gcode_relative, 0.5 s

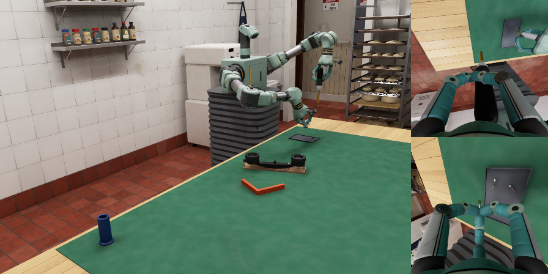R 468 -48 83, 10 55 -83, -52 -68 -51, 0, tips 0 -8 132, 7 4 132, -6 4 131. L 475 157 309, -5 -13 -99, 41 -91 10, 29, tips 0 -9 137, -5 -17 143, -41 3 143. Base. Camera 1313 -1971 671, -61 73 -30, 78 63 -5

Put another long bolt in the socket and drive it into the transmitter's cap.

T1 G91 G1 X7.6 Y-3.4 Z24.1 A4.1 B-29.9 C25.6 S0.0
T2 G91 G1 X20.2 Y-73.6 Z19.4 A-3.6 B2.3 C2.5 S14.8
